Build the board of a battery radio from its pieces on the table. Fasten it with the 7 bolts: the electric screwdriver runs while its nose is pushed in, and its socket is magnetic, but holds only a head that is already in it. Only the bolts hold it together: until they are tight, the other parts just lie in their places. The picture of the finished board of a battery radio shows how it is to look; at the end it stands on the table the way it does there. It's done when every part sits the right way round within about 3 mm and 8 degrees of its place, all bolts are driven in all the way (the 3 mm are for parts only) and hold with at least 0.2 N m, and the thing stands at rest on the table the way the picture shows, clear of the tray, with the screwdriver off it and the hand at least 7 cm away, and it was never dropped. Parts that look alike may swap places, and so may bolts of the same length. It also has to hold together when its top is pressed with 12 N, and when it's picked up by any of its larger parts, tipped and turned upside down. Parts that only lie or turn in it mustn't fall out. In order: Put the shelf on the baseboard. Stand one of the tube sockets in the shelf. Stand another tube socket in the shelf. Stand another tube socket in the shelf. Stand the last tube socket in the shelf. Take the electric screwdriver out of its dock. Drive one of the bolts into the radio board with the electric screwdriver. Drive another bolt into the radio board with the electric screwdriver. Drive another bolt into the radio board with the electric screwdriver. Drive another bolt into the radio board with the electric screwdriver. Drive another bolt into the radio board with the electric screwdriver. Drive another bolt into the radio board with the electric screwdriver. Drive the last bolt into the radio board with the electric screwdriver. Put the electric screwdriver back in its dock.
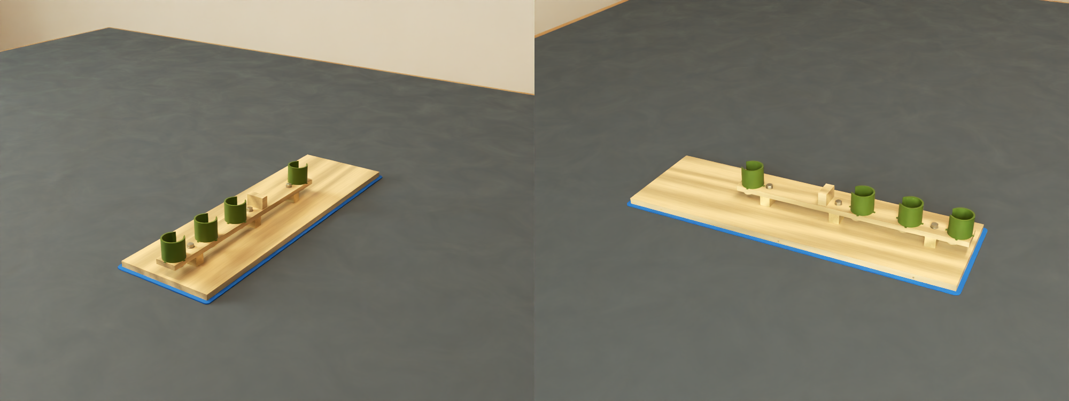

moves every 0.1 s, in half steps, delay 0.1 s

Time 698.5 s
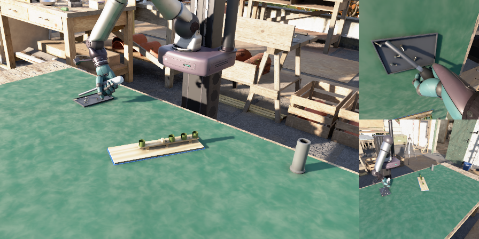C526 R429639576518544412532582547000t535565602i520538568m505537568r491532564l478531561e458519588

R506506499515486499500m500508489
R508510498525478496500
R510514497529474496500i501508488
R507514501536474495500r499510491
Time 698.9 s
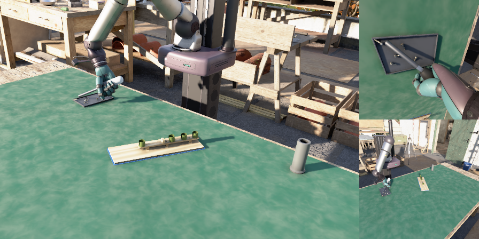C526 R430641576525550417529578555000t535565602i520538568m505537568r491532564l478531561e460519586

R505514504538474496500
R501510506534480496500
R497506506
R494502505
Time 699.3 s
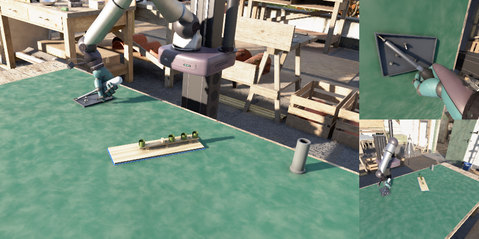C526 R431643577536563431523566572000t535565602i520538568m505537568r491532564l478531561e464523578

R493502504
R494500501494502501500
R494498497479510504500
R494494492465516507500i501508488
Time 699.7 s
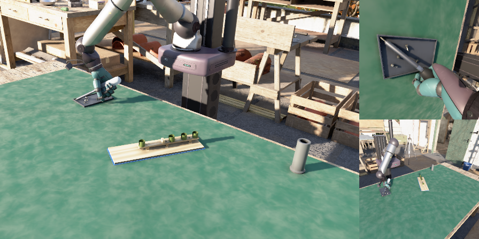C526 R430644577537563432523565573000t535565602i520538568m505537568r491532564l478531561e464525577

R493492490456520507500m501508489
R493490490454522506500
R493488490454522501500
R492486493453522500500
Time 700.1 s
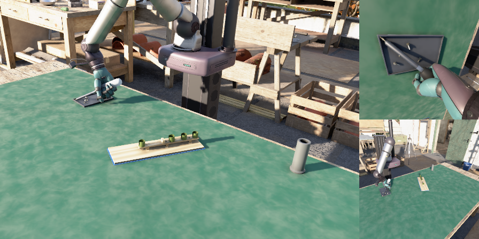C526 R429642575527548416527580554000t535565602i520538568m506537568r491532564l478531561e459522584

R492482493453522497500
R491480496453522497500r500510491
R489478497453524495500m500508489
R490478498453524495500
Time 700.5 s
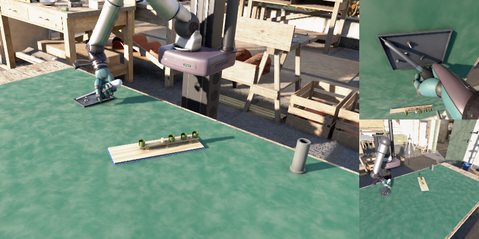C526 R428639573517526405532590530000t535565602i520538568m506537568r491532564l478531561e452522594

R488476499451524496500
R489478501451522496500
R488478504453522497500
R489478506453522497500m499508489r499510492
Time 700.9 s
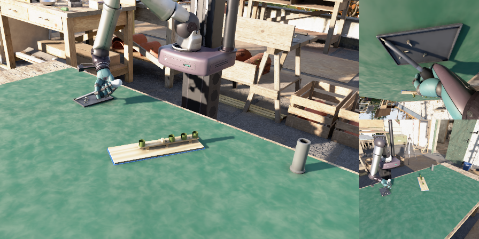C526 R426635572505501400536593502000t535565602i520538568m506537568r491532564l478531561e444525603

R488478506453522497500l500508487
R488480508451522496500
R489480510451522496500
R489480510451522496500
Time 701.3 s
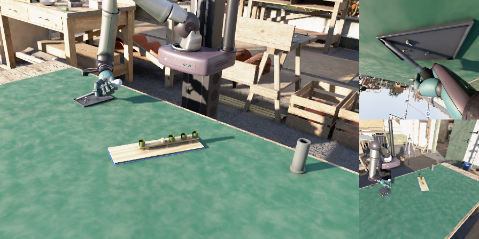C526 R424631573494476403536590475000t535565602i520538568m505537568r491532564l478530561e437531612

R490482512453522495500
R491482514453522495500r498510491
R489482514453522495500
R491484514460518496500
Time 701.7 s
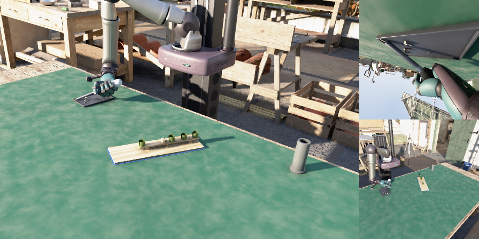C526 R422627574482453413533580450000t535565602i520538568m505537568r491532564l478530561e431539621

R492488511474512498500
R497490506l501509488
R497492504m500508489
R498492501
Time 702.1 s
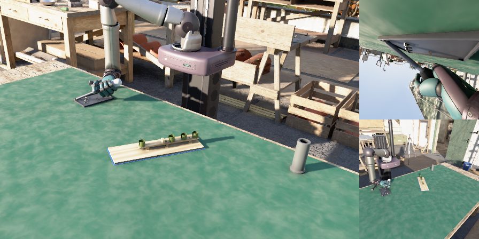C526 R421625576476442422531572437000t535565602i520538568m505537568r491532564l478530561e428546627

R500492500
R503492501i500508489r499511492
R505492502
R509492500504500500500
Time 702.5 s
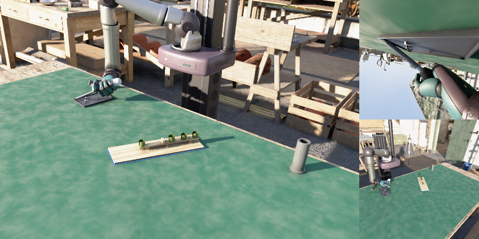C526 R420624576476441423531571437000t535565602i520538568m505537568r491532564l478531561e428546627

R512490498510496502500
R514486497519492502500
R515482494528488501500i501508488m501508489
R511482494528488501500
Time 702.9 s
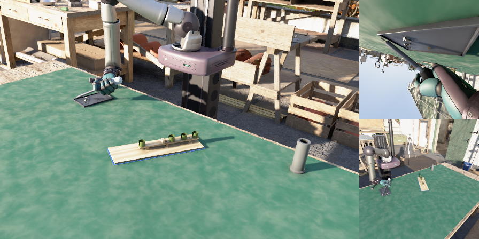C526 R422623576478446419532574441000t535565602i520538568m505537568r491532564l478531561e430543626

hold
Rr499510491
hold
Rm500508489
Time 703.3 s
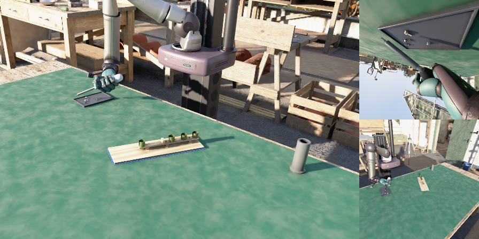C526 R423622575482454413534580450000t535565602i520538568m506537568r491532564l478531561e433535622

Ri502508488
Rl501509489
hold
Rm499508489
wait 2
Rl500509488
hold
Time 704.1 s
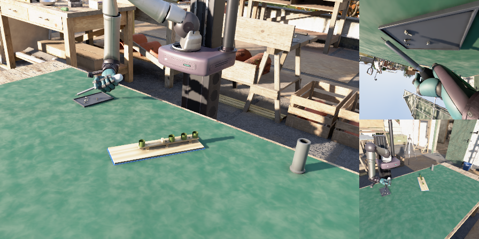C526 R423622575482454413534580450000t535565602i520538568m505537568r491532564l478531561e433535622

hold
Ri501508489
hold
hold
hold
hold
Rm500508489
hold
hold
hold
hold
Ri500508488
hold
hold
Ri501508488
Rt499503499
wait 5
Rr499511492
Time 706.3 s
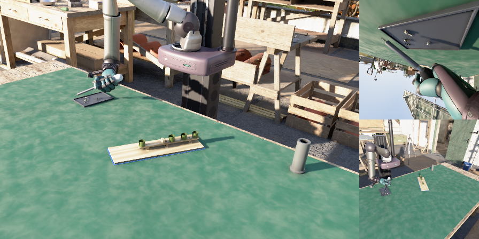C526 R423622575482454413534580450000t535565602i520538568m505537568r491532564l478531561e433535622

hold
Rm501508488
Ri502508488
hold
hold
Rt499503497r499510491
Rm500508489
hold
Rt498503498
Ri501508488m499508489
hold
hold
Rt499502499
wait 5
Ri501508488
hold
hold
